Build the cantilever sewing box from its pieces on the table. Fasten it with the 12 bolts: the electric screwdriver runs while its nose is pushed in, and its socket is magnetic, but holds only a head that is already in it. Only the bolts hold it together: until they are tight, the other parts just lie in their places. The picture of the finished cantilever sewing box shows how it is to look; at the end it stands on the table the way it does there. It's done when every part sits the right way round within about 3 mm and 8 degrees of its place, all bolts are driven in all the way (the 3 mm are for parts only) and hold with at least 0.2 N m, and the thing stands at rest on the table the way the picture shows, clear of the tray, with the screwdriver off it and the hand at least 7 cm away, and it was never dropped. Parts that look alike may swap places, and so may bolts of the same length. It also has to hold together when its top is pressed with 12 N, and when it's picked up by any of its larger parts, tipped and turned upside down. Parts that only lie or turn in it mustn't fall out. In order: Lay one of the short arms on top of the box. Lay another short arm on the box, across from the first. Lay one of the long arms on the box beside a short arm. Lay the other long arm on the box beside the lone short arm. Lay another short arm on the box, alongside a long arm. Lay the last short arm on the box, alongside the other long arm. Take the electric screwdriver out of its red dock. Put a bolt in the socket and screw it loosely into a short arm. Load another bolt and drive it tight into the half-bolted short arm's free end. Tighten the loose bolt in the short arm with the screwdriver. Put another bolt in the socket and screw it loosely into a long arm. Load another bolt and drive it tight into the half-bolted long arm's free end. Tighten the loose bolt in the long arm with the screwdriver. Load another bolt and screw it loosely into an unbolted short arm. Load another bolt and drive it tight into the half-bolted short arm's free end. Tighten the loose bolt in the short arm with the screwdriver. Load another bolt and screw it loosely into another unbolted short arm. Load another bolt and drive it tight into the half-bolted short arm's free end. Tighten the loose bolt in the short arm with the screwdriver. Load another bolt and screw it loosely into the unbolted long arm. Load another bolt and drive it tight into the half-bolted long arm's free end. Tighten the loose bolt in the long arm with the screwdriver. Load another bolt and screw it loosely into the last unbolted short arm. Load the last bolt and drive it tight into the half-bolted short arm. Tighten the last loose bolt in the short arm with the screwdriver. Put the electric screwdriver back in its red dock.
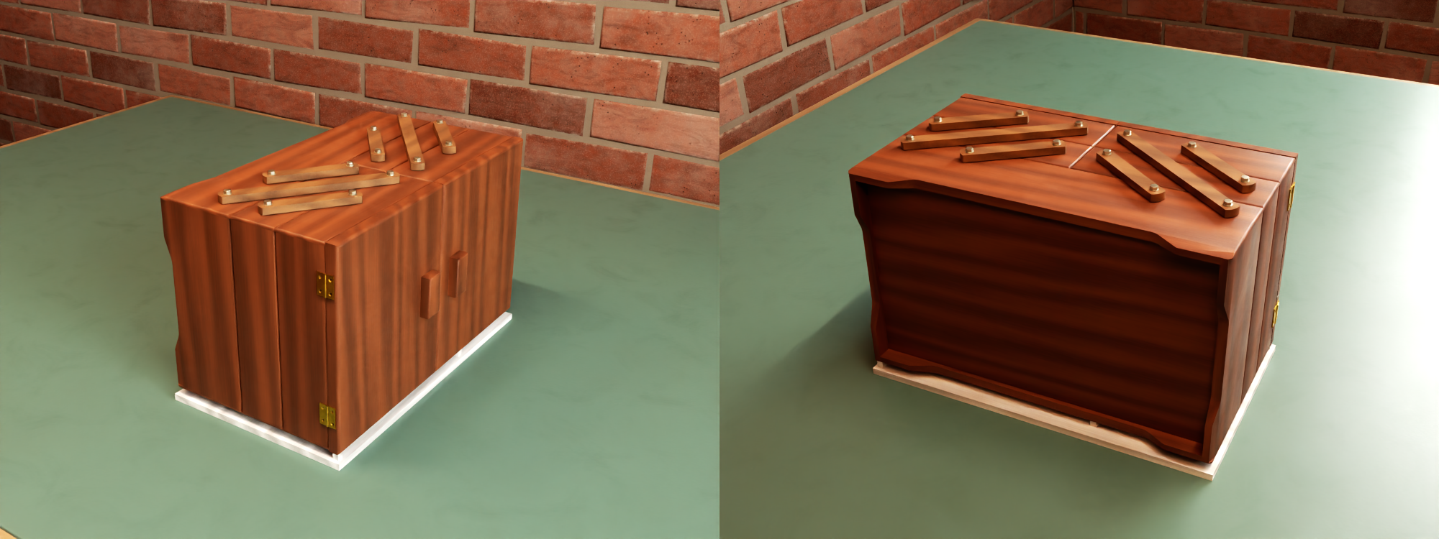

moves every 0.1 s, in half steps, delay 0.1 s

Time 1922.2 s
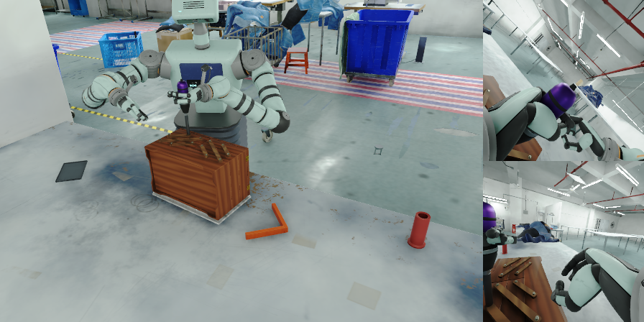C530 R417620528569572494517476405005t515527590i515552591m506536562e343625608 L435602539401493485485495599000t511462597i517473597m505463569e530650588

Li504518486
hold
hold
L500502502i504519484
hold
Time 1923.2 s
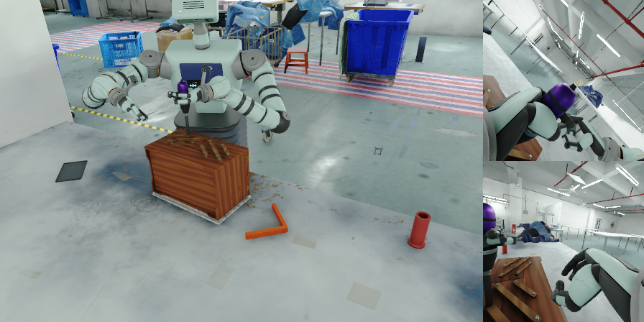C530 R417620528569572494517476405005t515527590i515552591m506536562e343625608 L435602539401493485485495599000t511462596i517473598m505463569e530650588

hold
hold
Li504518486
hold
hold
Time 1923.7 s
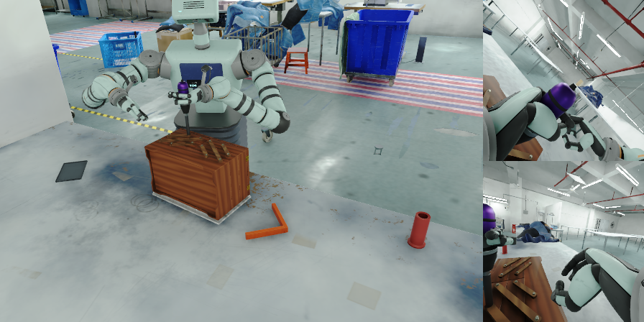C530 R417620528569572494517476405005t515527590i515552591m506536562e343625608 L435602539401493485485495599000t511462597i517473598m505463569e530651588

Li504519484
L500504502
hold
Li504518486
hold
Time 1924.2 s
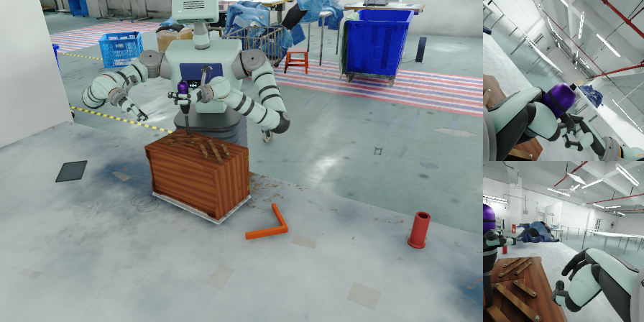C530 R417620528569572494517476405005t515527590i515552591m506536562e343625608 L435602539401493485485495599000t511462597i517474597m505463569e530651588

hold
Li504519484
hold
hold
Li504518486
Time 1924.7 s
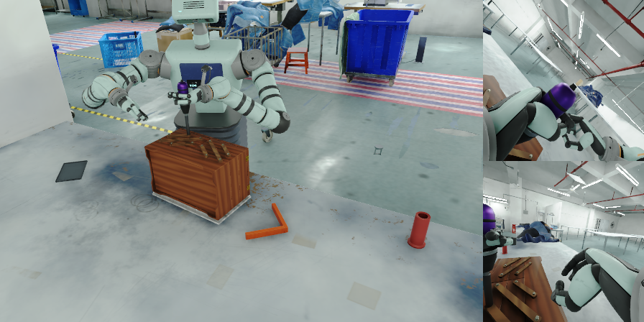C530 R417620528569572494517476405005t515527590i515552591m506536562e343625608 L435602539401493485485495599000t511462597i517474597m505463569e530650588

hold
hold
Li504519484
hold
hold
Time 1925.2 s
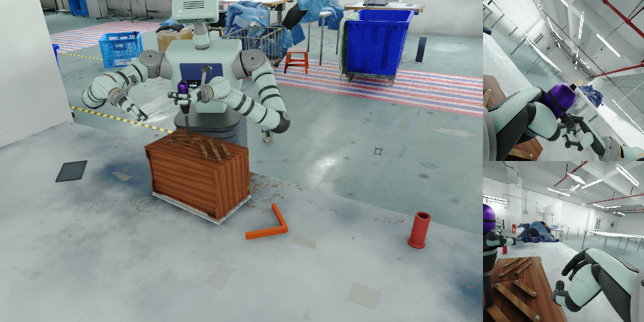C530 R417620528569572494517476405005t515527590i515552591m506536562e343625608 L435602539401493485485495599000t511462597i517473598m505463569e530650588

Li504518486
hold
hold
Li504519484
hold
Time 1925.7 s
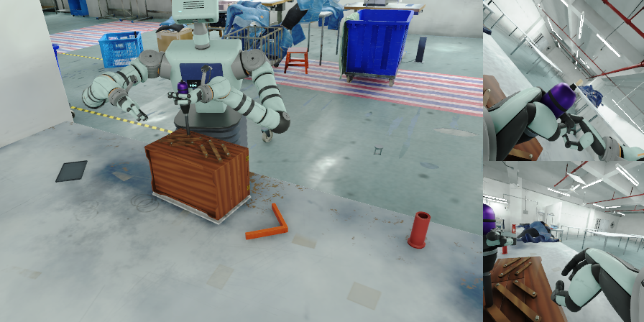C530 R417620528569572494517476405005t515527590i515552591m506536562e343625608 L435602539401493485485495599000t511462596i517473598m505463569e530650588

hold
Li504518486
hold
hold
Li504519484
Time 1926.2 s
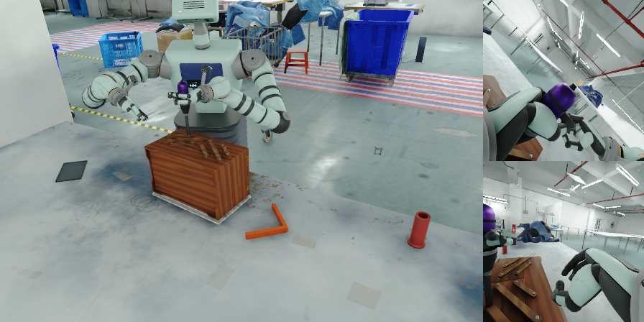C530 R417620528569572494517476405005t515527590i515552591m506536562e343625608 L435602539401493485485495599000t511462596i517473598m505463569e530650588

hold
hold
Li504518486
hold
hold
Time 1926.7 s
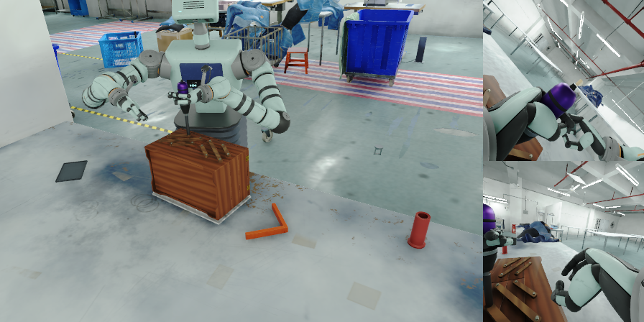C530 R417620528569572494517476405005t515527590i515552591m506536562e343625608 L435602539401493485485495599000t511462597i517473598m505463569e530650588

Li504519484
hold
hold
Li504518486
hold
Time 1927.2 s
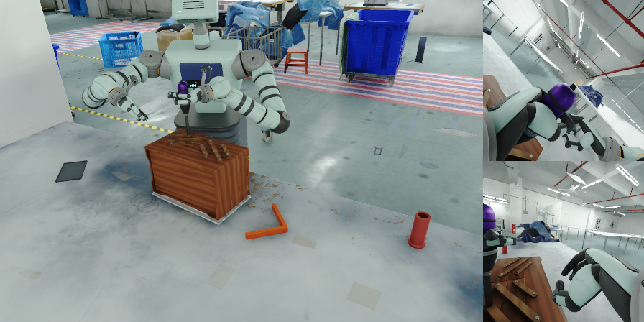C530 R417620528569572494517476405005t515527590i515552591m506536562e343625608 L435602539401493485485495599000t511462597i517474597m505463569e530650588

hold
Li504519484
hold
hold
Li504518486
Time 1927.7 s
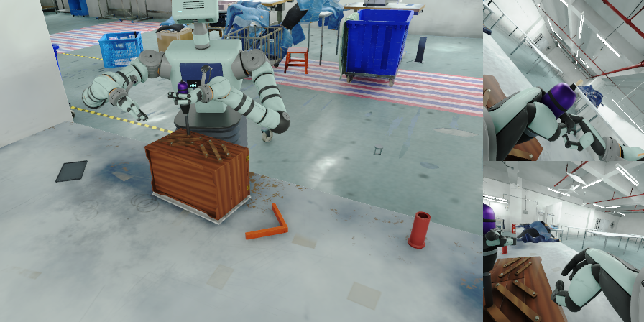C530 R417620528569572494517476405005t515527590i515552591m506536562e343625608 L435602539401493485485495599000t511462597i517474597m505463569e530650588

hold
hold
Li504519484
L502498502
L502494502
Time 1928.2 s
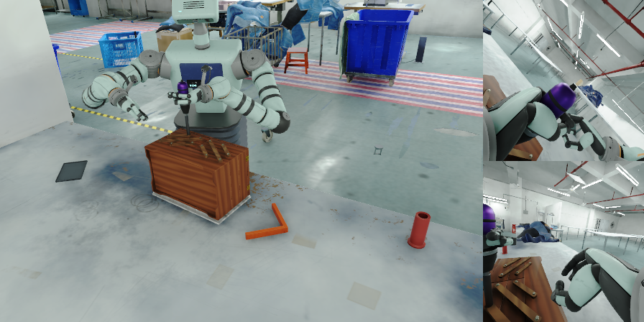C530 R417620528569572494517476405005t515527590i515552591m506536562e343625608 L435602539401493485485495599000t511462597i517473598m505463569e530650588

L502486502i504518486
L500476500502500504500e493490490
L494468496505500510500
L488468493507500514500i504519484
L477474489509498520500
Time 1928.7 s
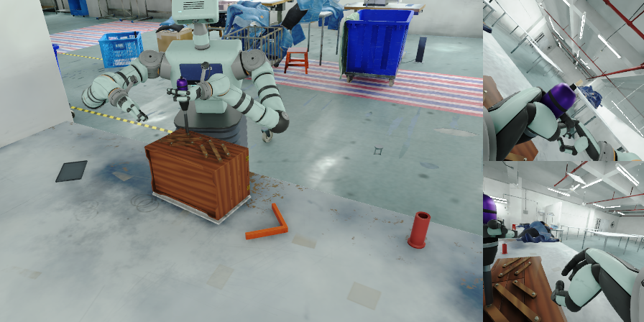C530 R417620528569572494517476405005t515527590i515552591m506536562e343625608 L434597537402489485486492599000t511462596i517473598m505463569e526649586

L471484486511498521500
L475498483511500519500i504518486e439532515
L481506487511500517500
L490508495507500512500
L498504502i504519484
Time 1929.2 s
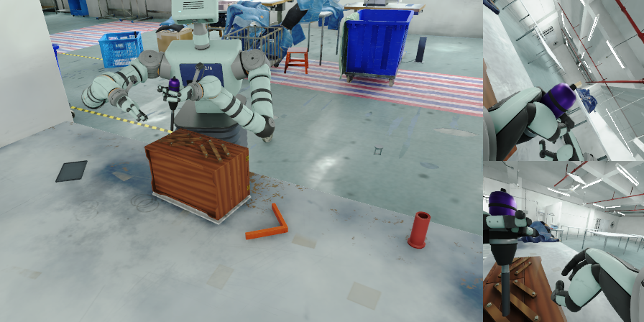C530 R417620528569572494517476405005t515527590i515552591m506536562e343625608 L428596533405473483488480597000t511462596i517473598m505463569e513656589

L500500504
hold
Li504518486
L502496502
hold
Li504519484
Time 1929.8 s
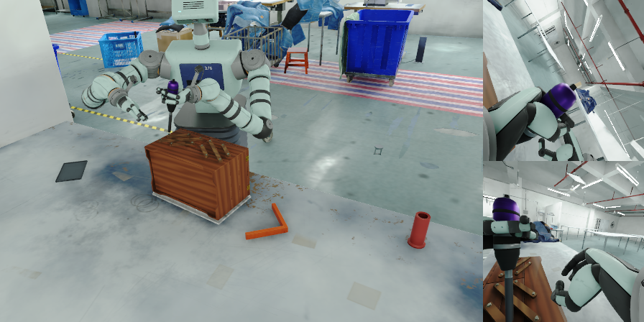C530 R417620528569572494517476405005t515527590i515552591m506536562e343625608 L428597533406472483488479597000t511462597i517473598m505463569e513656590

hold
hold
Li504518486
hold
hold
Li504519484
hold
hold
Li504518486
hold
hold
Li504519484
hold
hold
Li504518486
hold
hold
Li504519484
hold
hold
Li504518486
hold
hold
Li504519484
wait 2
Li504518486
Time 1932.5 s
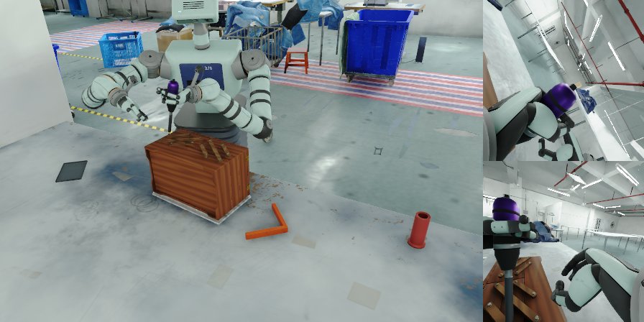C530 R417620528569572494517476405005t515527590i515552591m506536562e343625608 L428597533406472483488479597000t511462597i517473598m505463569e513656590

hold
hold
Li504519484
hold
hold
Li504518486
hold
hold
Li504519484
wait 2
L500500502i504518486
L500504504
L502506504
L502504502i504519484
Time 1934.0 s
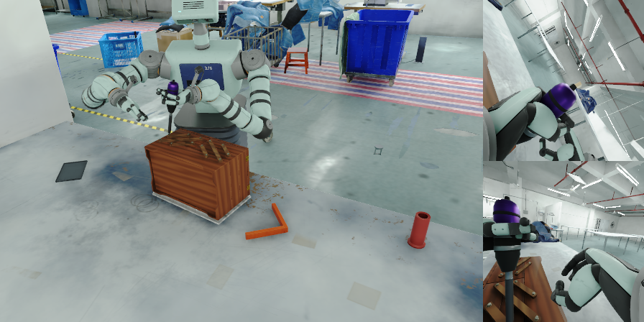C530 R417620528569572494517476405005t515527590i515552591m506536562e343625608 L427598533406472483488479597000t511462596i517473598m505463569e513657591

L502502502
L502502502
Li504518486
L500500502
L498500504
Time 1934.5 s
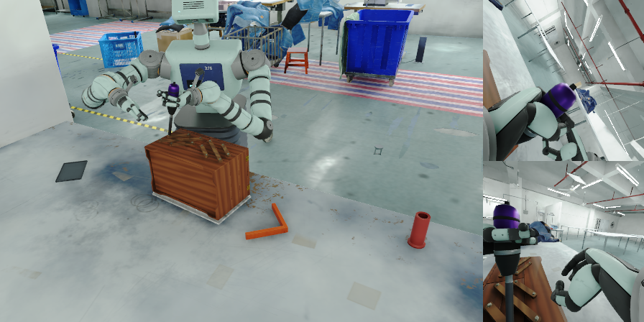C530 R417620528569572494517476405005t515527590i515552591m506536562e343625608 L428599533406472483488479597000t511462597i517473598m505463569e513658591

L494498506i504519484
L490498507
L490496507
L494496506i504518486
hold
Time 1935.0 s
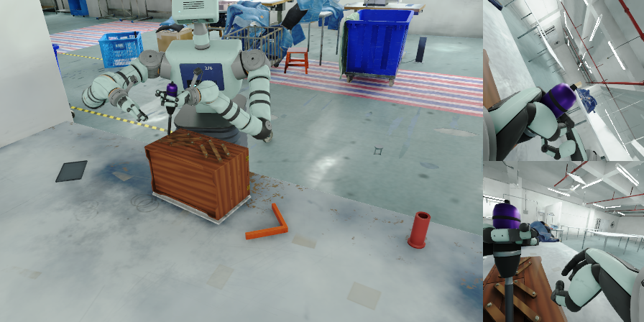C530 R417620528569572494517476405005t515527590i515552591m506536562e343625608 L426599534405473483488480597000t511462597i517474597m505463569e511658591

L489498511496500492500
L473500517489498481500i504519484e499482484
L465502522485498473500
L465502522484500471500
L477500515489500479500i504518486
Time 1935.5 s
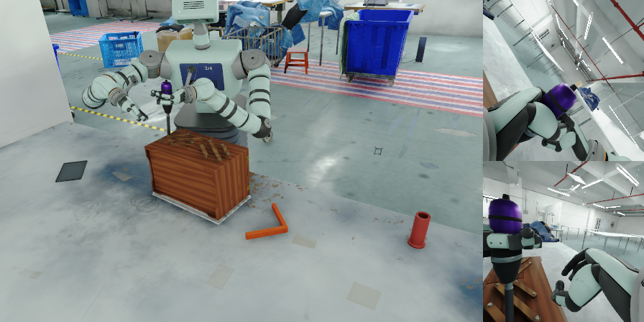C530 R417620528569572494517476405005t515527590i515552591m506536562e343625608 L420600537402487484485491598000t511462597i517474597m505463569e511653587

hold
L502496504
Li504519484
hold
hold
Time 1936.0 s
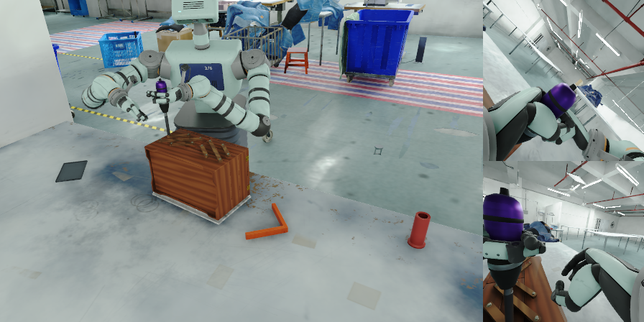C530 R417620528569572494517476405005t515527590i515552591m506536562e343625608 L418601538401493484485495599000t511462597i517473598m505463569e511652586

Li504518486
hold
hold
Li504519484
hold
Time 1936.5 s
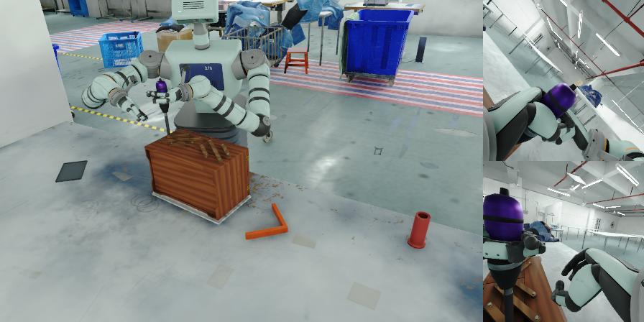C530 R417620528569572494517476405005t515527590i515552591m506536562e343625608 L418601538401493484485495599000t511462596i517473598m505463569e511652586

hold
Li504518486
hold
hold
Li504519484
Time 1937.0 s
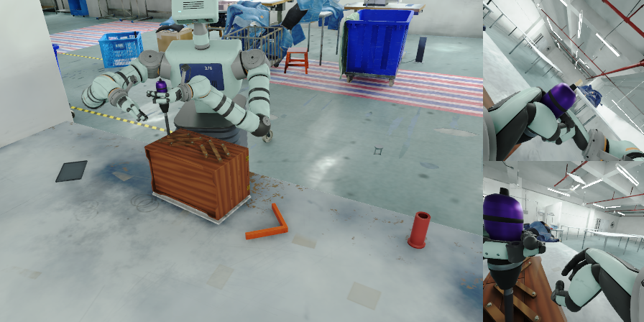C530 R417620528569572494517476405005t515527590i515552591m506536562e343625608 L418601538401493484485495599000t511462596i517473598m505463569e511652586

hold
hold
Li504518486
hold
hold
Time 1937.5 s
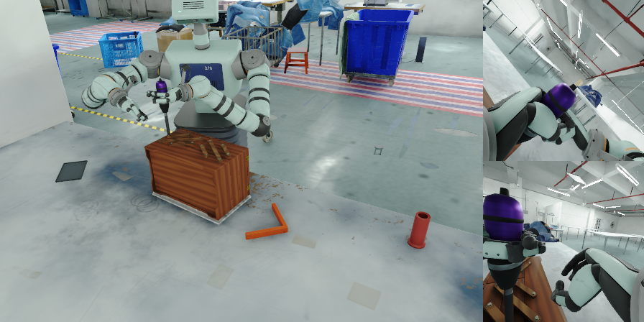C530 R417620528569572494517476405005t515527590i515552591m506536562e343625608 L418601538401493484485495599000t511462597i517473598m505463569e511652586

Li504519484
L502500502
L502502504
L502504502i504518486
L502506502
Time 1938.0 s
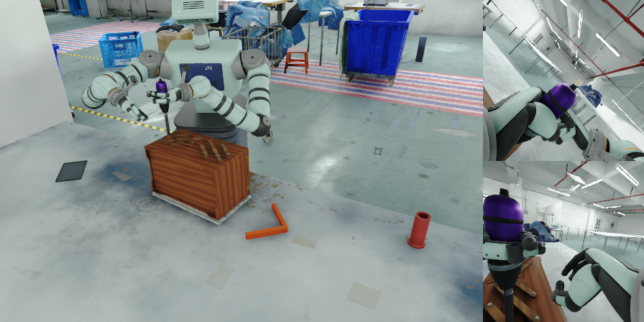C530 R417620528569572494517476405005t515527590i515552591m506536562e343625608 L418601539401493484485496599000t511462597i517474597m505463569e511652587

hold
L502504502i504519484
L502504500
L502504500
Li504518486
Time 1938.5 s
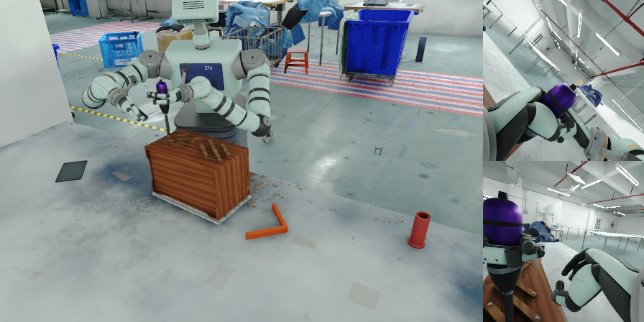C530 R417620528569572494517476405005t515527590i515552591m506536562e343625608 L418602539401494484485496599000t511462597i517474597m505463569e511653587

hold
hold
L502504500i504519484
hold
L502502502
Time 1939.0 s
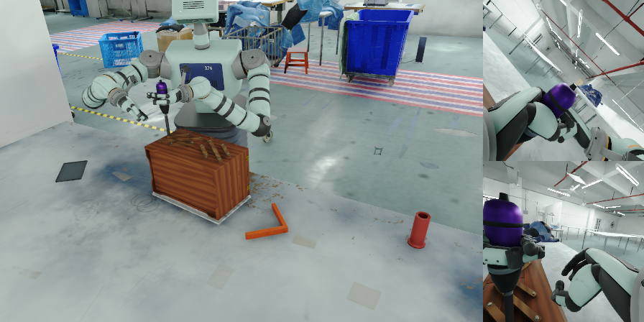C530 R417620528569572494517476405005t515527590i515552591m506536562e343625608 L418602539401494484485496599000t511462597i517473598m505463569e511653587

Li504518486
L502504500
hold
Li504519484
L502504502
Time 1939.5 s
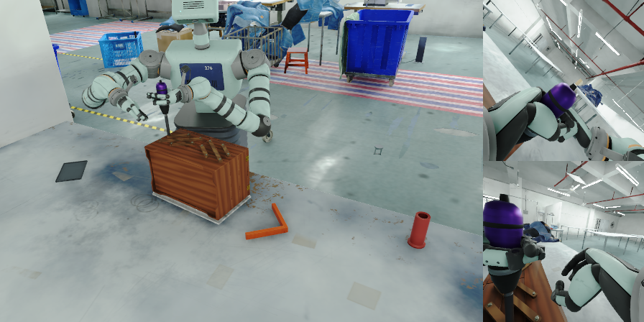C530 R417620528569572494517476405005t515527590i515552591m506536562e343625608 L417602539401494484485496599000t511462596i517473598m505463569e511653587

hold
Li504518486
hold
hold
Li504519484
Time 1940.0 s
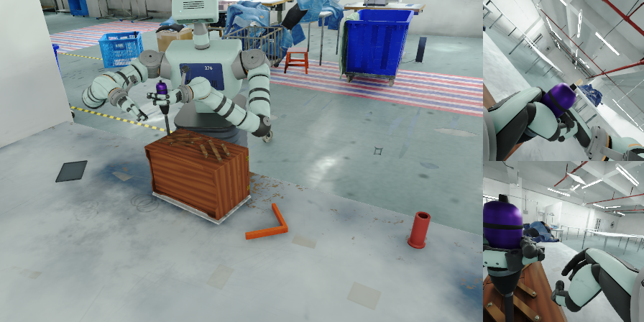C530 R417620528569572494517476405005t515527590i515552591m506536562e343625608 L417602539401494485485496599000t511462596i517473598m505463569e511653587

L502504500
hold
Li504518486
hold
hold
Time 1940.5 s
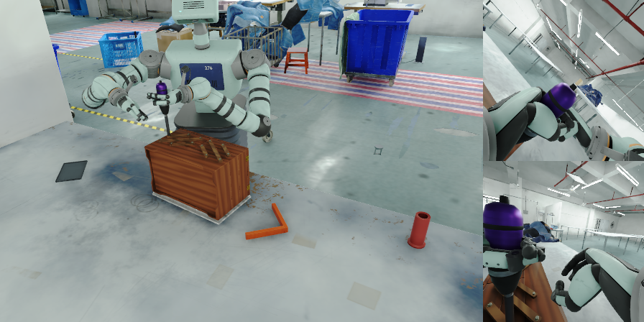C530 R417620528569572494517476405005t515527590i515552591m506536562e343625608 L418602539401494484484496599000t511462597i517473598m505463569e511653587

L502504500i504519484
hold
hold
Li504518486
hold
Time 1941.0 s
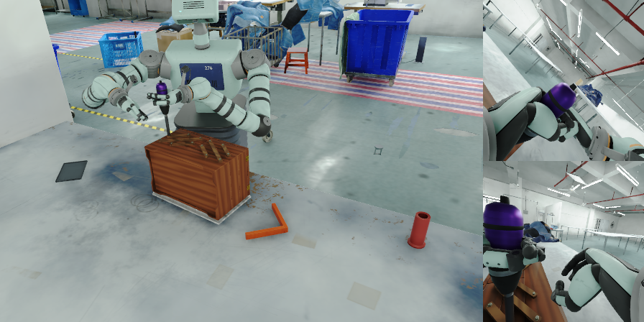C530 R417620528569572494517476405005t515527590i515552591m506536562e343625608 L418602539401494485485496599000t511462597i517474597m505463569e511653587

hold
Li504519484
hold
hold
L504502500i504518486
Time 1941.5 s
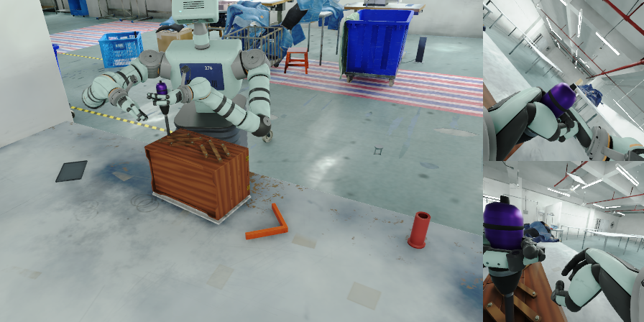C530 R417620528569572494517476405005t515527590i515552591m506536562e343625608 L417602539401494485485496599000t511462597i517474597m505463569e511653587

L504500500
L502496502
L502488502i504519484
L502484502
L500480502
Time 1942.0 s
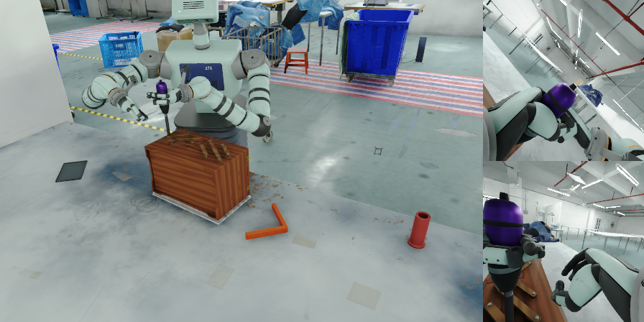C530 R417620528569572494517476405005t515527590i515552591m506536562e343625608 L418601538401494484485495599000t511462597i517473598m505463569e510653587

L500476504i504518486
L502480506
L504484504e506488492
Li504519484
hold
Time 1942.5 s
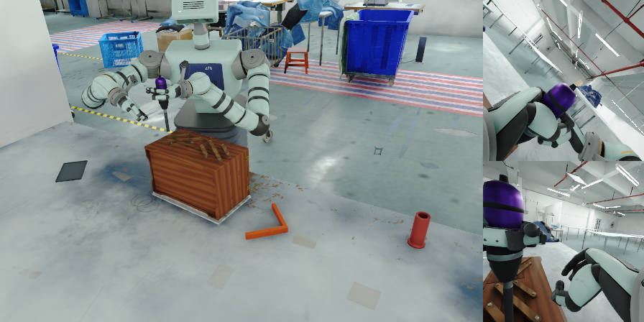C530 R417620528569572494517475405005t515527590i515552591m506536562e343625608 L418597539402493484485495599000t511462596i517473598m505463569e510650585

hold
Li504518486
hold
hold
Li504519484
hold
hold
Li504518486
hold
hold
Li504519484
hold
hold
Li504518486
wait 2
Li504519484
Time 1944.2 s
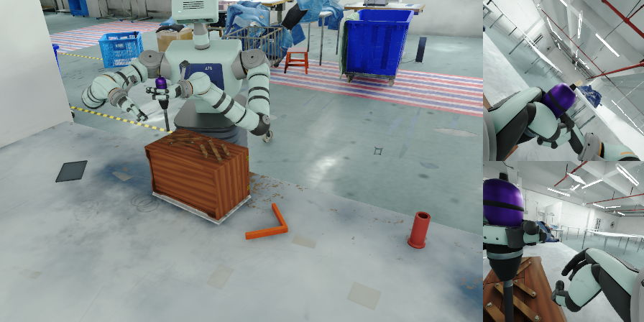C530 R417620528569572494517476405005t515527590i515552591m506536562e343625608 L418597538402493484485495599000t511462597i517473598m505463569e510650585

hold
hold
Li504518486
hold
hold
Li504519484
hold
Li504519485
Li504518486
hold
Li504519484
hold
hold
Li504518486
hold
hold
Li504519484
hold
hold
Li504518486
hold
hold
Li504519484
hold
Li504519485
Li504518486
hold
Li504519484
hold
hold
Li504518486
hold
hold
Li504519484
hold
hold
Li504518486
hold
hold
Li504519484
hold
hold
Li504518486
hold
hold
Li504519484
hold
Li504519485
Li504518486
hold
Li504519484
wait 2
R498496504 L502492504i504518486
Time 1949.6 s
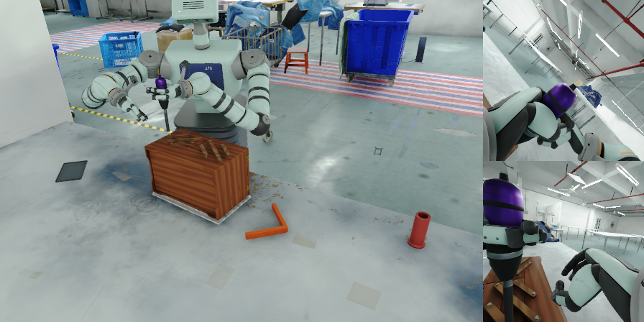C530 R417620528569572494517476405005t515527590i515552591m506536562e343625608 L418597538402493484485495599000t511462597i517474597m505463569e510650585

R488494509498502502500 L508484504
R473492517496504504500 L516474503
R451488529492504506500 L536464502500498498500i504519484
R432488538490506509500 L556456503500496500500
R420486540489508511500 L572460502500496500500e554482493
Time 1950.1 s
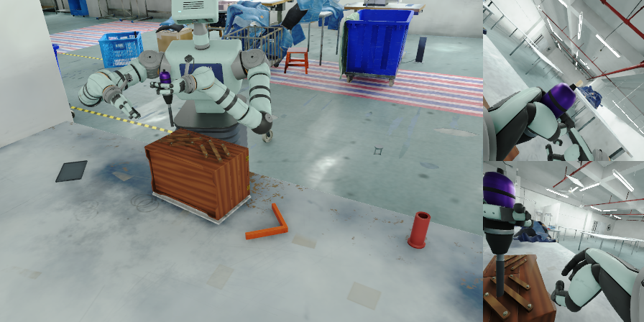C530 R406619533565575487514471405005t515527590i515552591m506536562e335623616 L425591538402493483483495598000t511462597i517473597m505463569e514647583

R414486543489508511500 L584470499500494498500i504518486
R416488545489506511500 L590478499e574488506
R416488545489506511500 L592484501500496500500
R414488545489508511500 L592488501500494500500i504519484e579494520
R412490547489508513500 L590492501
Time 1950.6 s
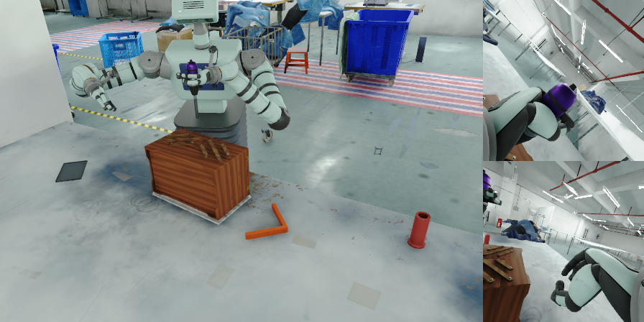C530 R381616544556578474510462408005t515527590i515552591m506536562e322619638 L449586538403493478478495597000t511462597i517473598m505463569e534645586

R412488547491508513500 L590496503500496500500
R414488547491508511500e484494573 L590498503500494500500i504518486
R416488545489508511500 L590500503500494498500
R414490545489508511500 L590502501500496498500
R414492545489508511500 L590506499500496500500i504519484
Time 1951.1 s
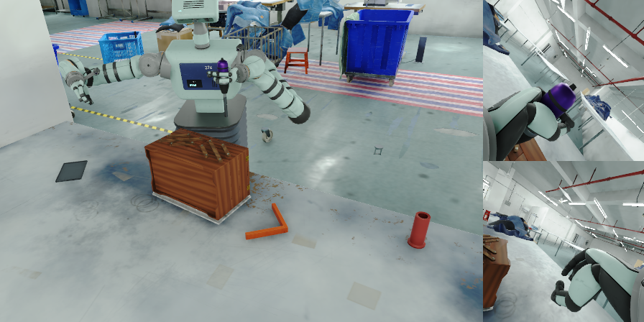C530 R357614555546580461508453412005t515527590i515552591m506536562e318618659 L474586538404493474474495596000t511462596i517473598m505463569e555643598

R414492545489508513500 L590508497500494500500
R416490545491508511500e506538538 L590512497
R424490542491506511500 L588512497500496500500i504518486
R442492531492506508500 L590512497500494500500
R461494520496504504500 L590512499500494500500
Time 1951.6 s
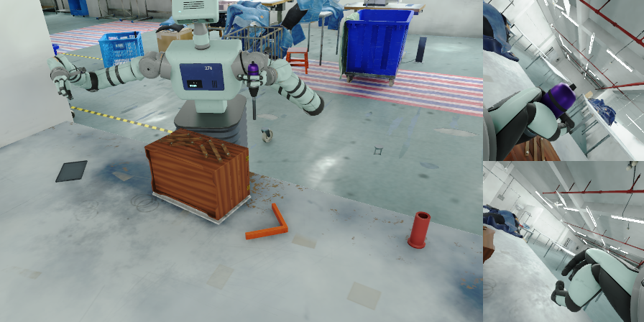C530 R336612565535579450507445417005t515527590i515552591m506536562e320627670 L499590537405493469470495595000t511462597i517473598m505463569e570642616

R481496511 L590516501500494500500i504519484
L590518501500494498500
L588522499500494498500
L586526499500496500500i504518486
L584530501500496500500e498526540
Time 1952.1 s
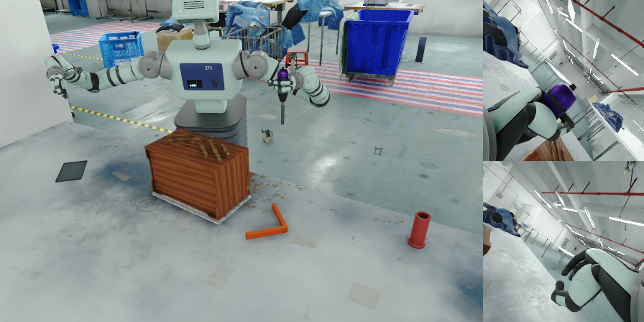C530 R333612567535579450507445417005t515527590i515552591m506536562e320628670 L523596537407493465466495594000t511462597i517473597m505463569e578641632

L580534502500494500500
L568544502500494500500i504519484
L556548501
L538540500500496500500
L520526501i504518486
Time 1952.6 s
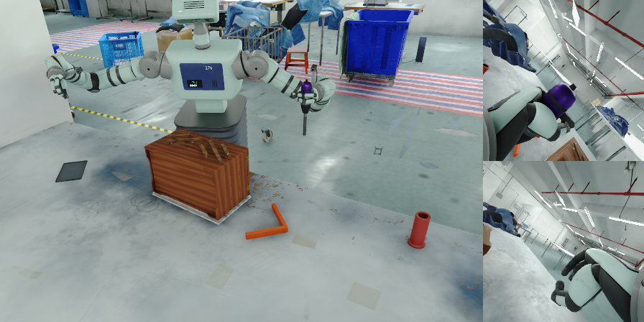C530 R333612566534579450507445417005t515527590i515552591m506536562e320628670 L539608537408492461462495592000t511462597i517474597m505463569e574651639

L508512504
hold
Li504519484
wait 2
Li504518486 B500502499
B501507497
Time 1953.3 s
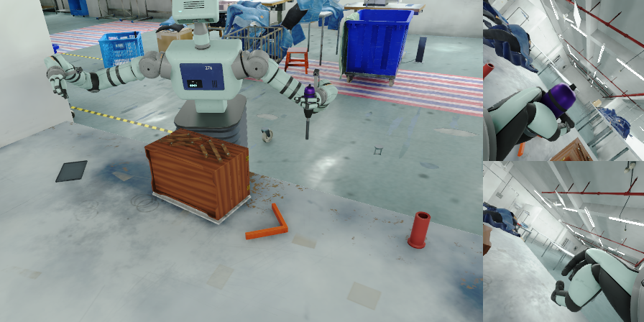C530 R333612566534579450507445417005t515527590i515552591m506536562e320628670 L540610537408492461461495592000t511462597i517474597m505463569e573652640

B502513495
Li504519484 B503521492
B504528489
B505535486
Li504518486 B506541483
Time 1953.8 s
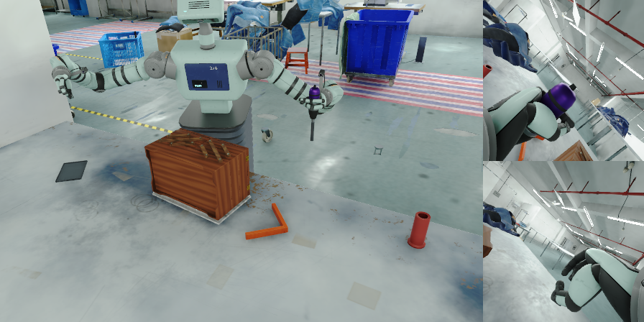C530 R340612567533579449504445417005t515527590i515552591m506536562e332628671 L546610531407492464464495593000t511462597i517474597m505463569e584652632

B507547481
B508552479
Li504519484 B508556477
B509561476
B510564475
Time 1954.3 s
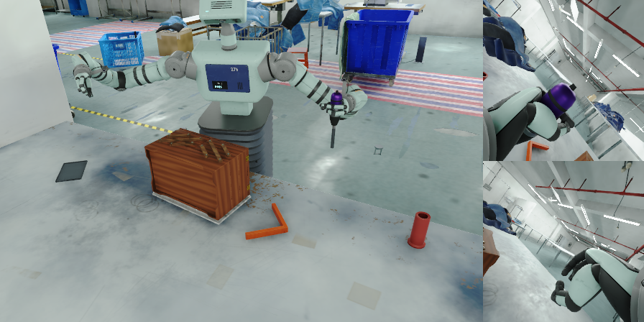C530 R359612569529579446498445417005t515527590i515552591m506536562e361628673 L562610516405492471472495596000t511462597i517473598m505463569e609652613

Li504518486 B511566473
B511569472
B511570472
Li504519484 B511569473
B510569473
